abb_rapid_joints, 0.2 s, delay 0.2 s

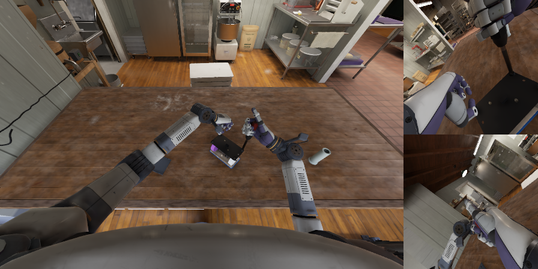R joints -1 18 7 104 116 -58 7, 478 -155 294, -10 98 19, 99 7 16, 0, tips 68 94 80, 21 40 74, 5 33 60, -12 30 57, -27 40 69. L joints 45 3 -51 72 50 -58 -13, 586 -124 131, 1 -15 -99, -51 85 -14, 2, tips 18 -34 107, 18 -60 108, 7 -43 75, -10 -40 66, -21 -39 59. Torso joints 753. Base. Head 0 52. Camera 125 0 697, 61 0 -79, 0 -100 0
T_ROB_R: MoveAbsJ [-1.4,17.8,6.9,103.7,116.3,-58.4,7.0], vmax, fine, tool0;
T_ROB_R: g_MoveTo 0.0;
T_ROB_R: Set_thumb [67.6,94.3,79.6];
T_ROB_R: Set_index [21.4,39.9,74.2];
T_ROB_R: Set_middle [5.3,32.7,60.1];
T_ROB_R: Set_ring [-11.7,30.3,57.1];
T_ROB_R: Set_little [-27.5,40.0,69.4];
T_ROB_L: MoveAbsJ [45.4,3.0,-50.6,72.5,50.0,-58.2,-13.2], vmax, fine, tool0;
T_ROB_L: g_MoveTo 2.2;
T_ROB_L: Set_thumb [17.7,-34.3,106.6];
T_ROB_L: Set_index [18.5,-59.9,107.9];
T_ROB_L: Set_middle [6.6,-43.2,74.5];
T_ROB_L: Set_ring [-9.8,-40.4,66.2];
T_ROB_L: Set_little [-21.3,-39.0,59.3];
Set_torso [753.0];
Set_base [0.0,0.0,0.0];
Set_head [-0.1,52.1];

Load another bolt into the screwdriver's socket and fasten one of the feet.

T_ROB_R: MoveAbsJ [-1.0,17.7,6.8,103.2,116.4,-58.5,6.8], vmax, fine, tool0;
T_ROB_R: Set_thumb [64.5,95.9,79.9];
T_ROB_R: Set_index [21.8,40.6,72.0];
T_ROB_R: Set_middle [5.3,34.8,56.9];
T_ROB_R: Set_ring [-11.9,31.7,55.0];
T_ROB_R: Set_little [-27.6,40.8,68.7];
T_ROB_L: MoveAbsJ [45.4,3.0,-50.6,72.4,50.0,-58.2,-13.3], vmax, fine, tool0;
T_ROB_L: Set_thumb [17.7,-34.4,106.6];
T_ROB_L: Set_index [18.2,-60.2,108.4];
T_ROB_L: Set_middle [6.5,-43.2,74.6];
T_ROB_L: Set_ring [-10.1,-40.4,66.2];
T_ROB_L: Set_little [-21.0,-39.1,59.7];
Set_base [0.0,-0.2,0.0];
Set_head [-0.1,52.0];
